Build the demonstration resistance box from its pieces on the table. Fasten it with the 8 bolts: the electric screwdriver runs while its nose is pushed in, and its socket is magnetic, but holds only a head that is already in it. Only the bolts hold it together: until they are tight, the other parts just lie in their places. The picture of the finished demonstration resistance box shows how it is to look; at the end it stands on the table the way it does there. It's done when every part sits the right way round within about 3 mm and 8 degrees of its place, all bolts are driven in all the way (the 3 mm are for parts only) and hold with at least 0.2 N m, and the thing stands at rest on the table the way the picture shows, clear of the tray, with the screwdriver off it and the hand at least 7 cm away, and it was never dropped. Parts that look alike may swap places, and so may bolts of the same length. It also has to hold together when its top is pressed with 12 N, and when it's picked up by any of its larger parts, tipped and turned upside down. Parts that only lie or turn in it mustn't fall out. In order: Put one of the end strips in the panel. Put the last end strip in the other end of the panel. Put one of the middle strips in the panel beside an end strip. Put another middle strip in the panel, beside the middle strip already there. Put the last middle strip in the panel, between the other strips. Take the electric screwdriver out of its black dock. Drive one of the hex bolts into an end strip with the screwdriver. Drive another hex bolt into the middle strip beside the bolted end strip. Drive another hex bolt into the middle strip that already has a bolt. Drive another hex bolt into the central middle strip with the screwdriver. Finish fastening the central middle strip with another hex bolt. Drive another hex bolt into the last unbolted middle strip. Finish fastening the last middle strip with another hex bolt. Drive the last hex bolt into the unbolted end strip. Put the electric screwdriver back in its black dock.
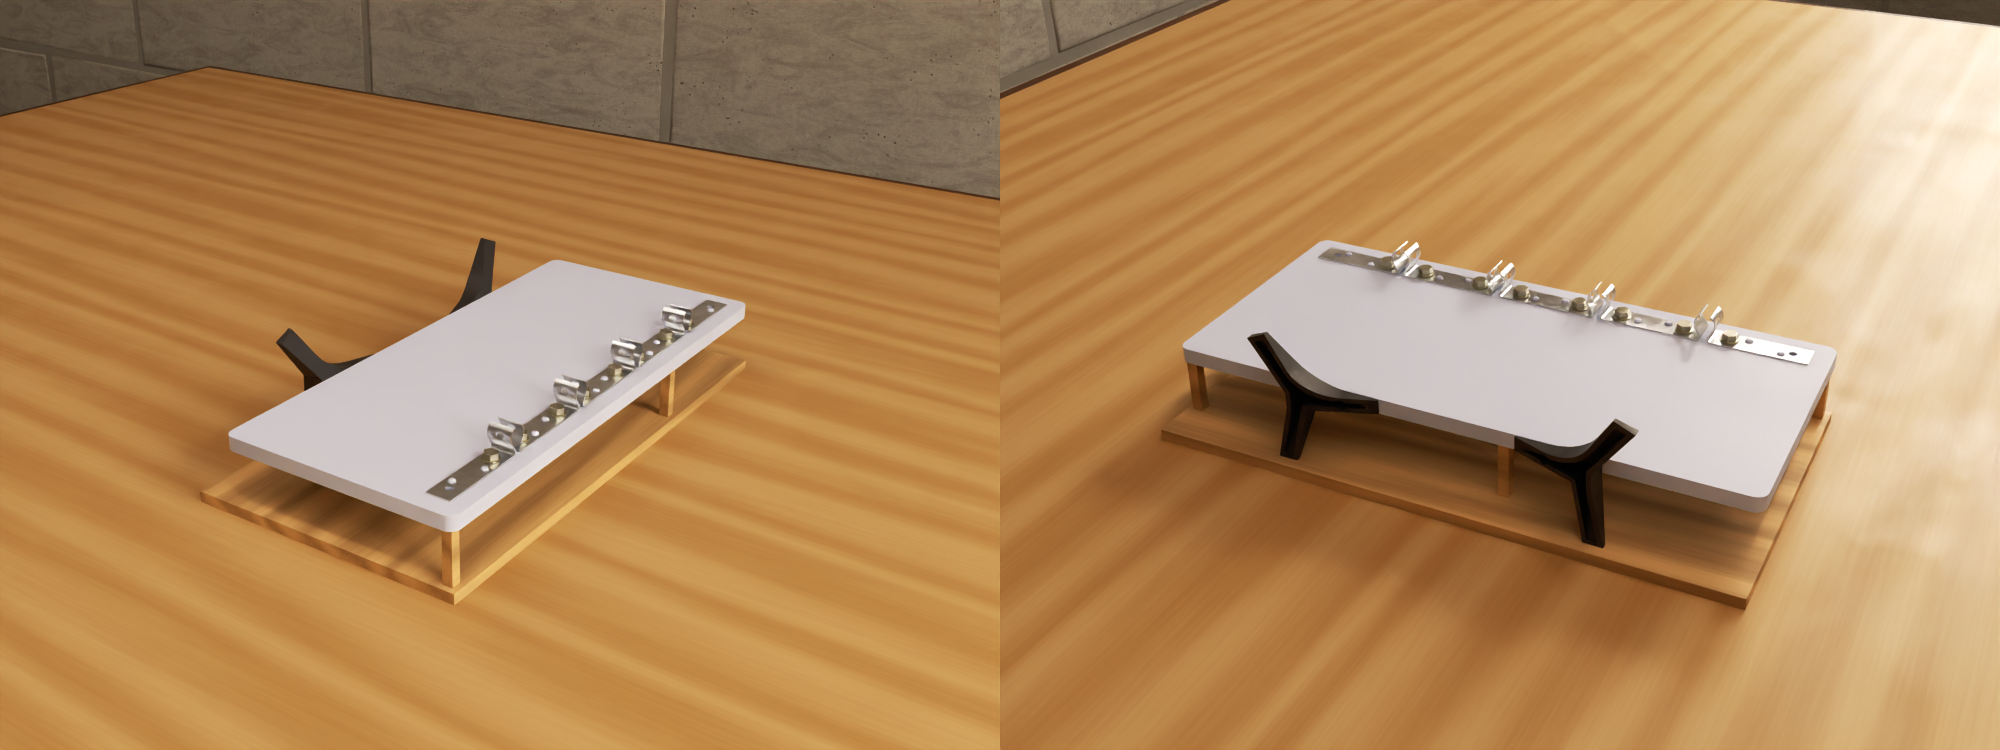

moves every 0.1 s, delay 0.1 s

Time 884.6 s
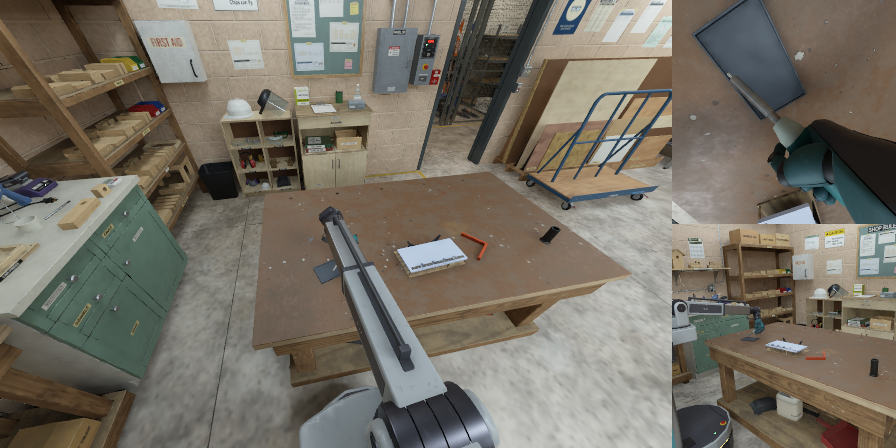C542 R531696419576533444497588548000t536566601i519532574m505528574r491526568l480527568e500650411

R548483511506509491500
R550483510506509491500
R550483509506509490500i502499495
R550484508506509490500r501500493
R550484506506509490500
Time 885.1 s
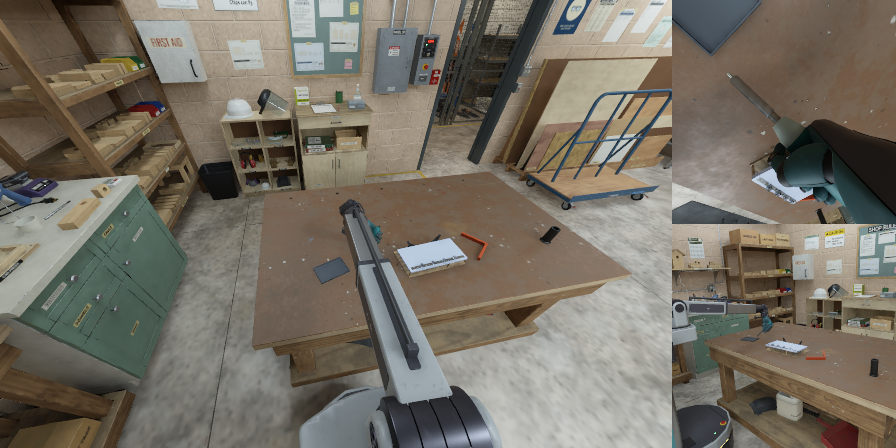C542 R554688423571527435519581555000t536565601i519531574m505528574r492526568l480527568e519646418

R550484504506509490500
R550484503506508490500i501499494
R550485502506508489500
R550486500506508489500t498502500
R550487498505508489500r500500493
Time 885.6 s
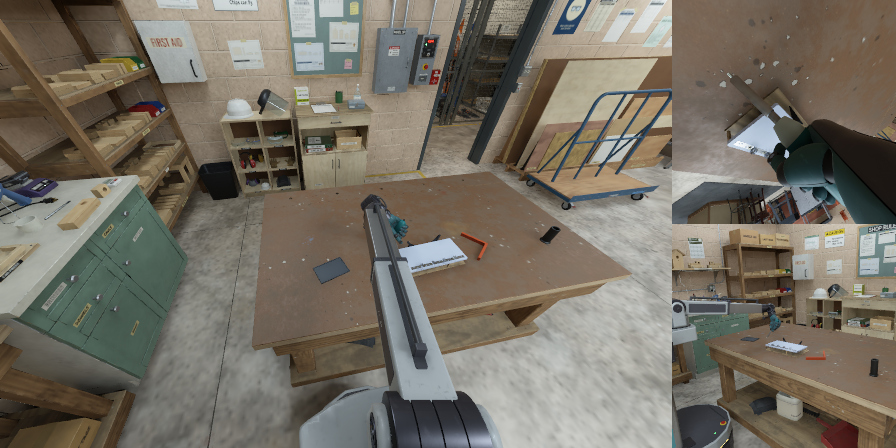C542 R584679424563522425546568558000t536565602i520531574m505528574r492526568l480528568e539644421

R550488497505508489500i500499494
R550488496505508489500r499500493
R551488494505508489500
R551489491505507489500
R550490490505507488500t498502498
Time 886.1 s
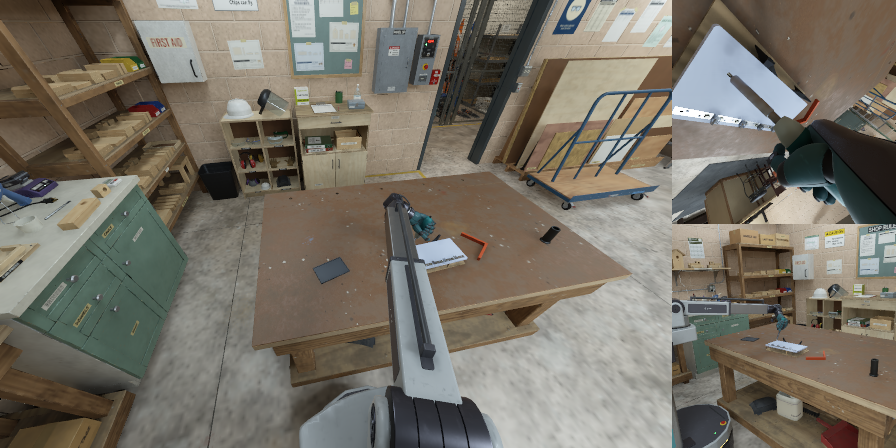C542 R611673420554517418567551554000t536565602i519532573m505528574r491526568l480528568e560644422

R549490489504507488500
R549490487504507488500
R549491486504507488500t498502499
R547493485504507488500i501499495
R544495485503506489500
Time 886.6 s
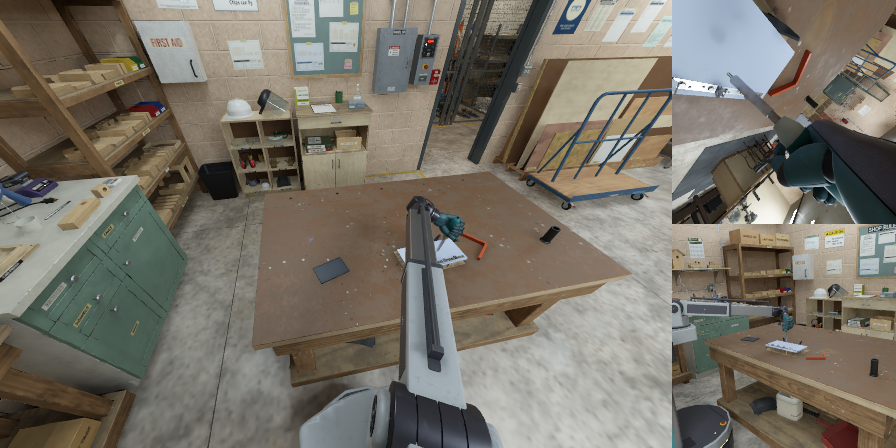C542 R634669413546513412582533547000t536565601i519532573m505528574r491526568l480528568e582647421

R536498487502505491500
R526502490502503493500
R515504494501502496500
R507504497501501498500r500501494
R501503500
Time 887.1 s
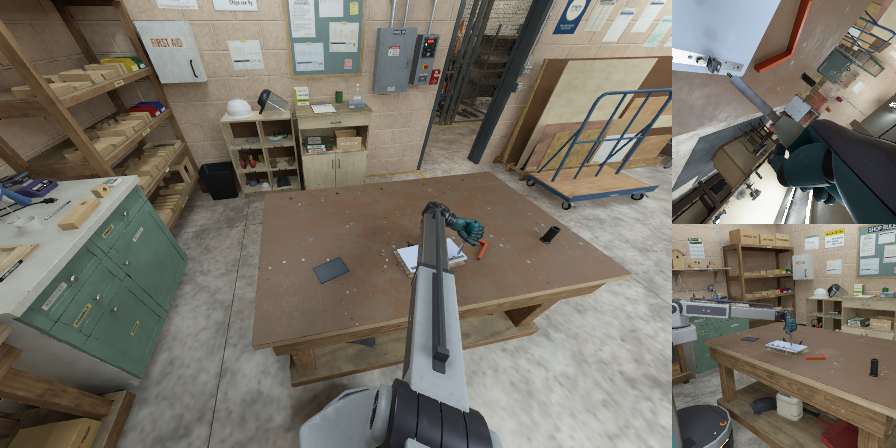C542 R648669407541510409588523542000t536565601i519532573m505528574r491526568l480528568e596650417

hold
hold
hold
hold
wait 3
Rt498503499
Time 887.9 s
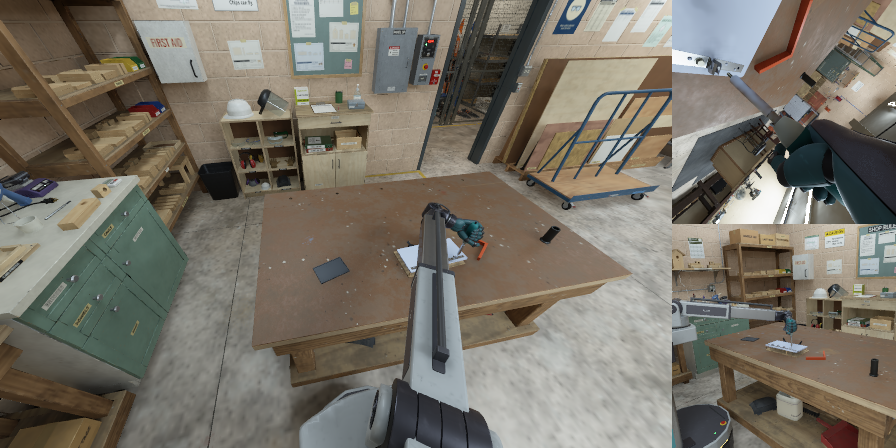C542 R646671409541510410588522543000t536565602i519532573m505528574r492526568l480528568e593651419

Rr501500493
hold
Ri501498495
hold
Rr500500493
hold
hold
Ri501499495
Rr499500493
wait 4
Rt498502499
hold
hold
hold
Rr500500494
hold
hold
hold
